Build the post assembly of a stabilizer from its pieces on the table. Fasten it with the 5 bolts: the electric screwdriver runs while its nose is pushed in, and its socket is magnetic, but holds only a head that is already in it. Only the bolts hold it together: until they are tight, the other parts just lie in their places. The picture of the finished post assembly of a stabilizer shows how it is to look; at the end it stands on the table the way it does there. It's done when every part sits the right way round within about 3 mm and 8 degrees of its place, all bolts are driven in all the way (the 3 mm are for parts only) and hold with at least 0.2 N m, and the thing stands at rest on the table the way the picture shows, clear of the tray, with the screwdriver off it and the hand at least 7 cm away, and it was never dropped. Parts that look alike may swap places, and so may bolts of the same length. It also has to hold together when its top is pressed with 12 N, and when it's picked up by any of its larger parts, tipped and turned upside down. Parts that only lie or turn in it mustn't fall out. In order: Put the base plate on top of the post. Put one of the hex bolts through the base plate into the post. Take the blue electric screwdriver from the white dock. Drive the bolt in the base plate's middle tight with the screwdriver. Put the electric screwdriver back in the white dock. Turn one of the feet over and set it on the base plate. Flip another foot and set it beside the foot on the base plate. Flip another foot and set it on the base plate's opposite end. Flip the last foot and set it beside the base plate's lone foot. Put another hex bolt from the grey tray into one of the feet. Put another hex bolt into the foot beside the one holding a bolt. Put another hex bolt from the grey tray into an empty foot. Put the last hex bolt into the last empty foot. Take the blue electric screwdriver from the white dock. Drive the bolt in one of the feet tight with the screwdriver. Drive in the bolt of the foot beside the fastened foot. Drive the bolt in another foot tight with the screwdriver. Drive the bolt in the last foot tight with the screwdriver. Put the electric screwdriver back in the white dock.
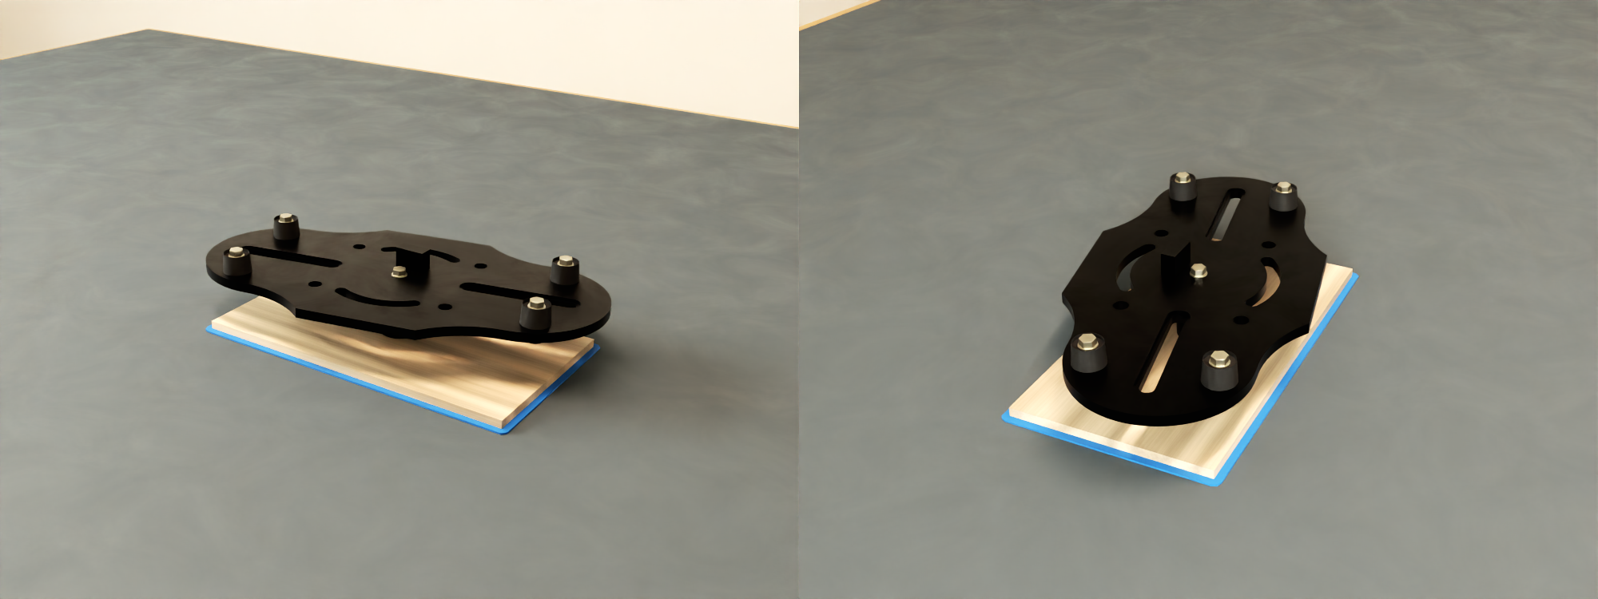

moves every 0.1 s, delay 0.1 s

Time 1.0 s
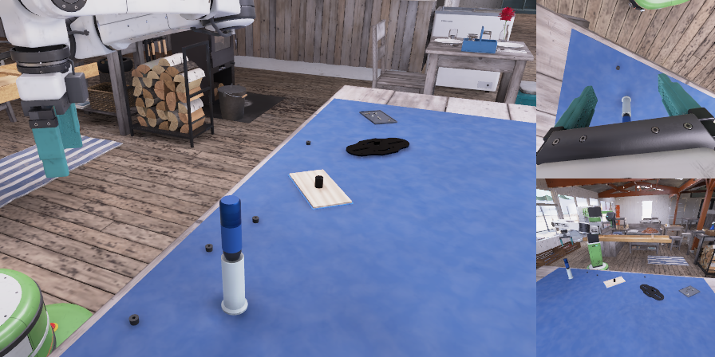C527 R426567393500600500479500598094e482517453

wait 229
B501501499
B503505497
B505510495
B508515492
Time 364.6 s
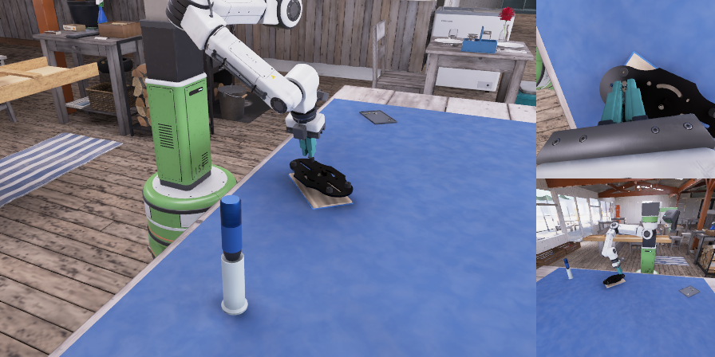C527 R531623525517594530587500451008e453526529

R504501506
R505502510
R505504511
R505504509
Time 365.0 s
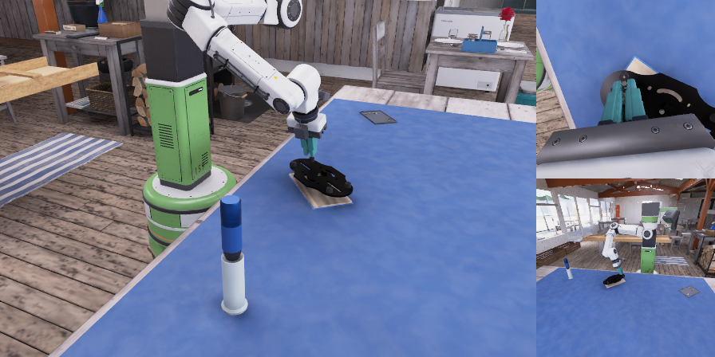C527 R533623528517594531587501451008e454526528

R504504507
R502503504
R501503502
hold
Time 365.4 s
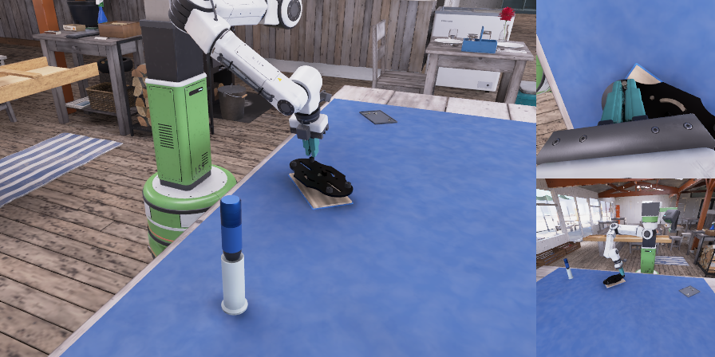C527 R534625531517594531587501451008e455527528

R500501500
hold
R500501500
R500501500
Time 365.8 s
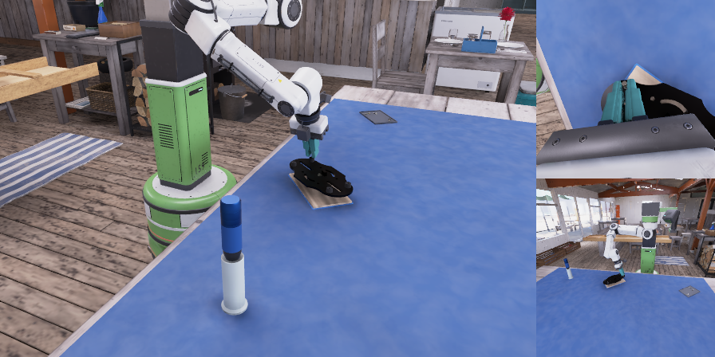C527 R534626531517594531587501451008e455528527

R500501500
R500501501
R501501501501500499500
R501501501503500498500
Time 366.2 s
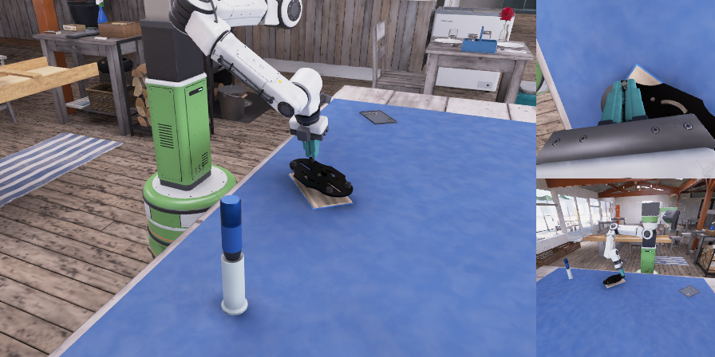C527 R534626531517593531587500451008e455528527

R500501500507500496500
R500500500510500494500
R499500499513500493500
R499500499514500492500
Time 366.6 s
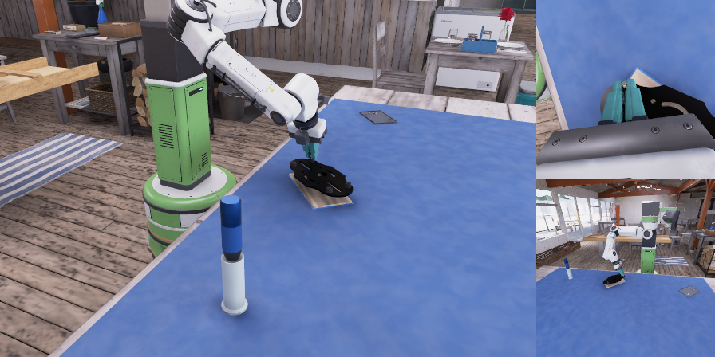C527 R534626531523588541587500451008e452533529

R499500499514500492500
R499501499514500491500
R499502499515500492500
R499502498514500492500
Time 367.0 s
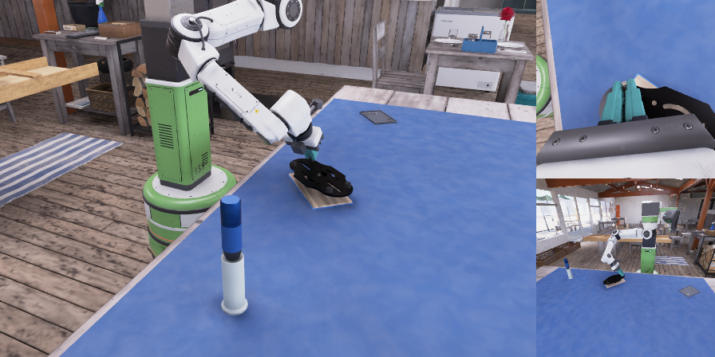C527 R534626530533574558587500451008e450545532

R499502498512500493500
R499503499507500496500
R500502500503500498500
R500501500
